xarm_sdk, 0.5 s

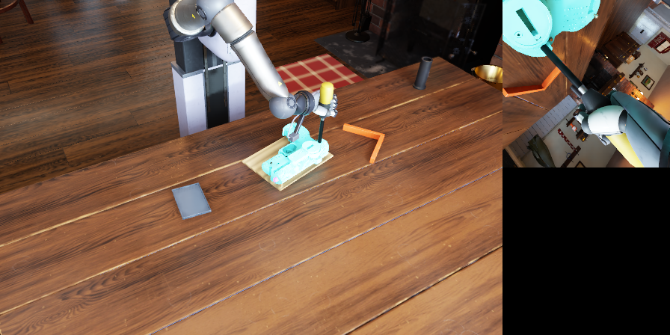R 503 105 175, 56 80 -22, -83 54 -17, 0, tips 31 50 88, 16 28 67, 5 26 66, -7 23 62. Base. Camera 1259 -654 884, -63 39 -67, 52 85 1
arm.set_servo_cartesian([503.4, 105.3, 174.5, -142.4, 74.2, -86.4])
arm.set_gripper_position(0)
arm.move_thumb(30.9, 50.3, 87.6)
arm.move_index(16.1, 27.6, 67.5)
arm.move_middle(4.8, 26.4, 65.6)
arm.move_ring(-7.2, 22.5, 61.6)
base.move(0.0, 0.0, 0.0)

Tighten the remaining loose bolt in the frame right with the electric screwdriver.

arm.set_servo_cartesian([503.4, 105.8, 178.0, -142.8, 74.0, -85.1])
arm.move_thumb(28.8, 61.3, 81.8)
arm.move_index(16.3, 36.6, 41.5)
arm.move_middle(5.2, 35.0, 40.9)
arm.move_ring(-7.6, 35.6, 36.6)
base.move(0.1, -0.1, 0.0)
